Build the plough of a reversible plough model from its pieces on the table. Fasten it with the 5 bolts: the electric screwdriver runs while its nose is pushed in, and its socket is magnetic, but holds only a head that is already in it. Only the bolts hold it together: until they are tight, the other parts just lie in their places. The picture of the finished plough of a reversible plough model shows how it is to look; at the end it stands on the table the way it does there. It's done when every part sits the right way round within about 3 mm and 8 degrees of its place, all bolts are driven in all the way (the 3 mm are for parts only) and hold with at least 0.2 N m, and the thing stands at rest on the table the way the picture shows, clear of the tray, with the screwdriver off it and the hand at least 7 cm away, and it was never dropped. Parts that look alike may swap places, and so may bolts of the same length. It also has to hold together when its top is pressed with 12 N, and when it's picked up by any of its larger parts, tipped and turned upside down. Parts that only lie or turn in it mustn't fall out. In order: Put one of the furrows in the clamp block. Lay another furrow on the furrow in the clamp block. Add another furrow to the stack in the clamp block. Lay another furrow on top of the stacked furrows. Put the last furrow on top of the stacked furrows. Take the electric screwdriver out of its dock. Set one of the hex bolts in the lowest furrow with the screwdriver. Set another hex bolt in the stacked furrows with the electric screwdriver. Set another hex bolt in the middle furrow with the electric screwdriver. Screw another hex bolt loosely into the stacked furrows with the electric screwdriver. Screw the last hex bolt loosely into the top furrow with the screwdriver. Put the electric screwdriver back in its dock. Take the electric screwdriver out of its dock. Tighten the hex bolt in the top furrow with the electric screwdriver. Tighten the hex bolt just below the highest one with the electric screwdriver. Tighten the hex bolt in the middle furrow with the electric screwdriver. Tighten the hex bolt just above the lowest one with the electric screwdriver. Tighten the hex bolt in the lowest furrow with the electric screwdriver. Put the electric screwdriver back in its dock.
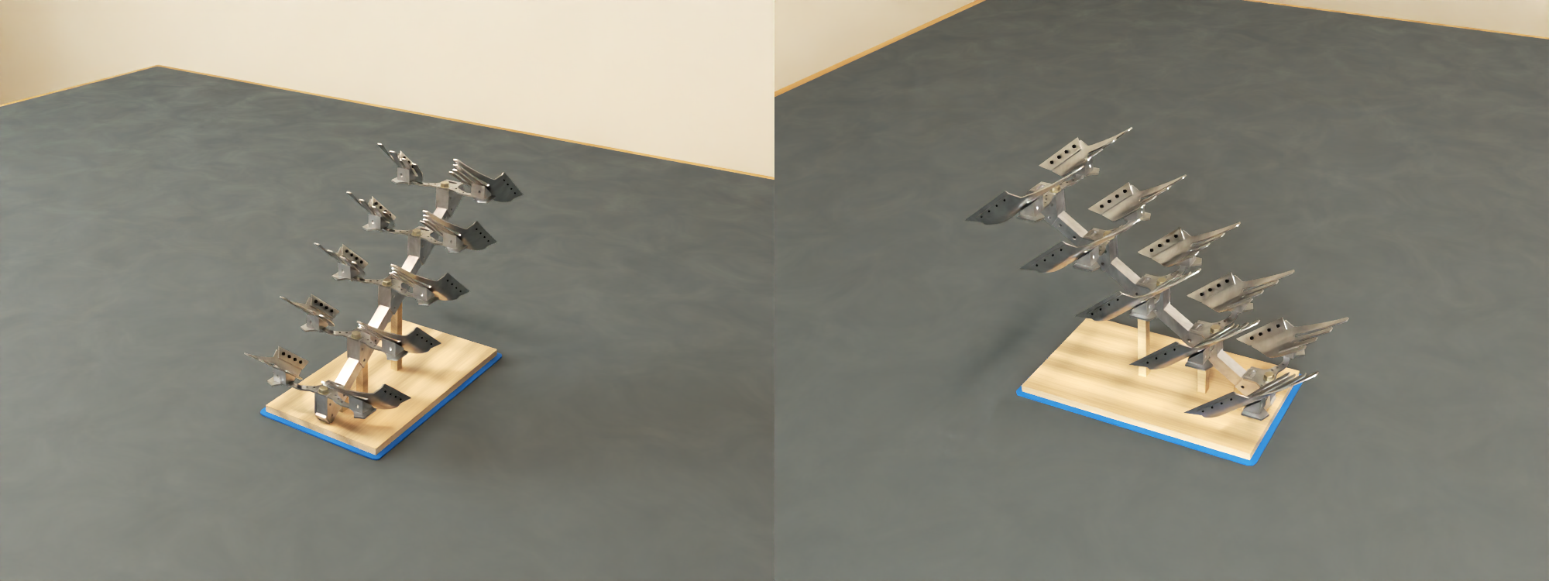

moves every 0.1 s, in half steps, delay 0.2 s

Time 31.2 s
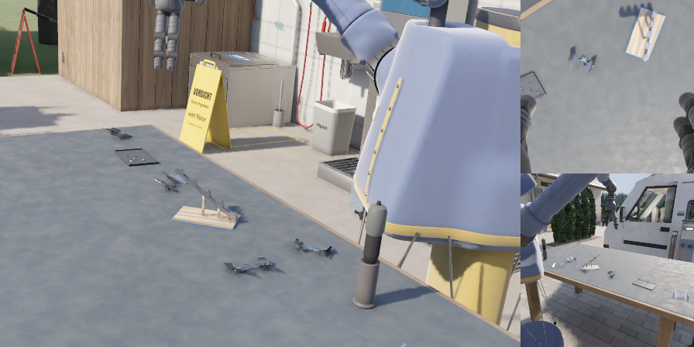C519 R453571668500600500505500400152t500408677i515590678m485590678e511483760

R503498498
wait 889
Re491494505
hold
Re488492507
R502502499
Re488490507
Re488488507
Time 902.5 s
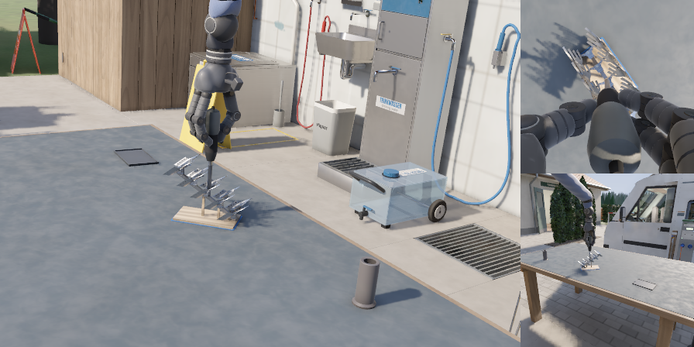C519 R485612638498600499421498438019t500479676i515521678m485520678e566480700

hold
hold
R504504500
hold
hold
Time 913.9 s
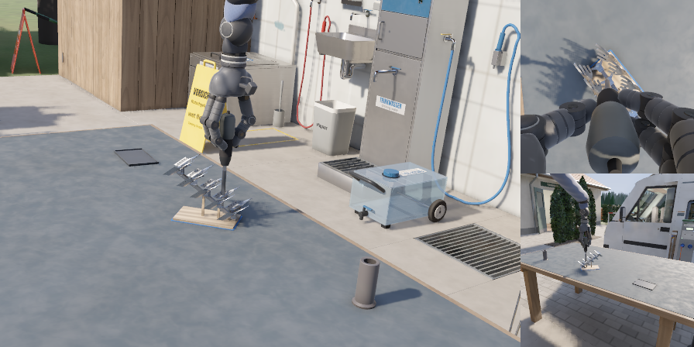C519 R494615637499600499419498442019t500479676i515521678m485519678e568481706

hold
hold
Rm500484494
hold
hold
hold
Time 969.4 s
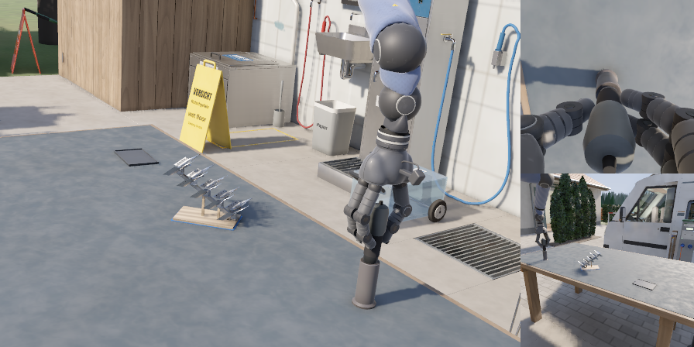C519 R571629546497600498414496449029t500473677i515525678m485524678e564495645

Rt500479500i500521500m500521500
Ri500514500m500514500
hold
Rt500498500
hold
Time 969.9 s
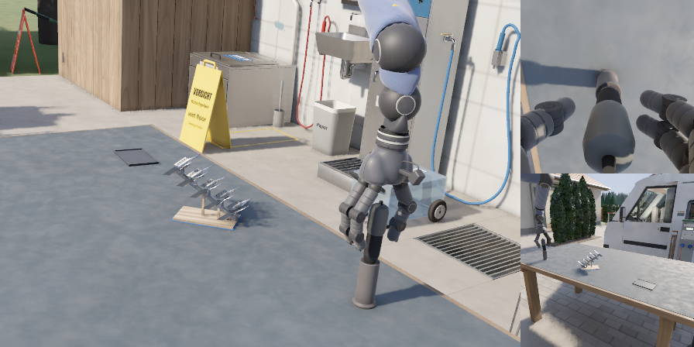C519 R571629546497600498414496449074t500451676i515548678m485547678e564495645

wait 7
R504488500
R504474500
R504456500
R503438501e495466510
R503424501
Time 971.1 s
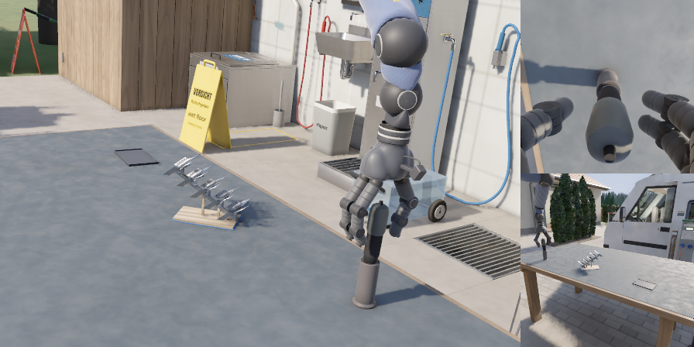C519 R572624547497600498414496449075t500450677i515548678m485547678e564492646

R505420501
R505420501e495456510
R503420501
R502424499
R504434500
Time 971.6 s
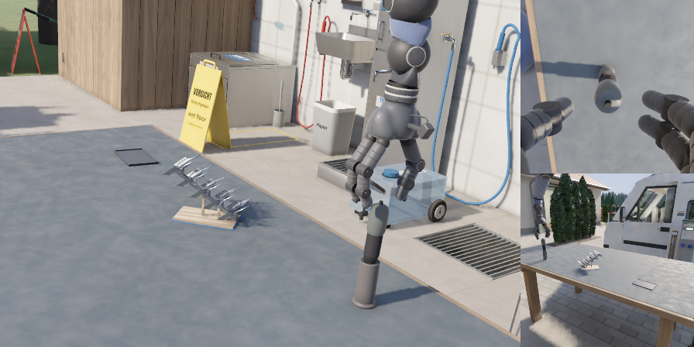C519 R572603547496600497414495449075t500450677i515548678m485548678e562480650

R506452499e499472503
R504464500
R503478501
hold
hold
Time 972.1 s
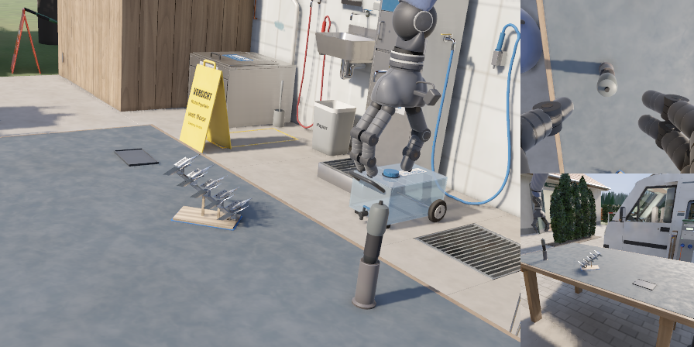C519 R572591547496600498414496449075t500450677i515548678m485548678e562473651

hold
hold
hold
hold
hold
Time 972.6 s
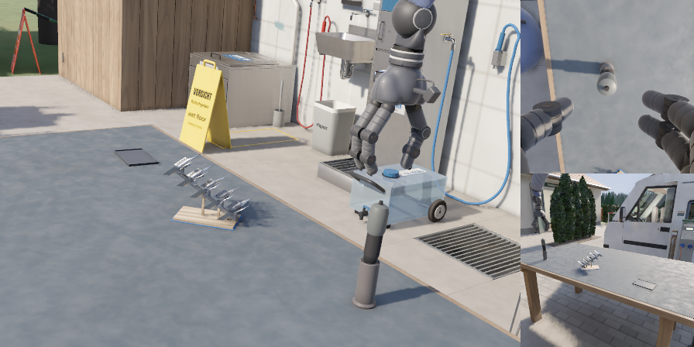C519 R572591547497600498414496449075t500450677i515548678m485548678e562473651

hold
hold
hold
hold
hold
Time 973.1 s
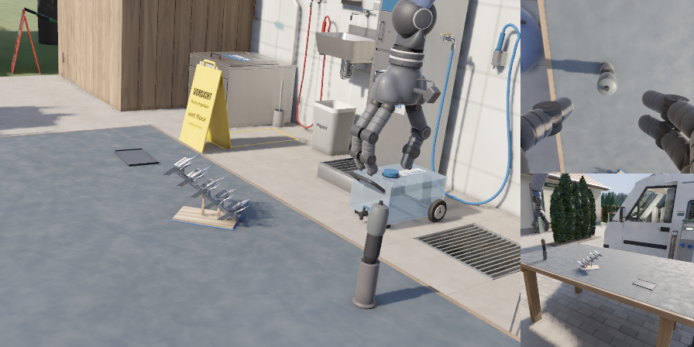C519 R572591547497600498414496449075t500450677i515548678m485548678e562473651

done
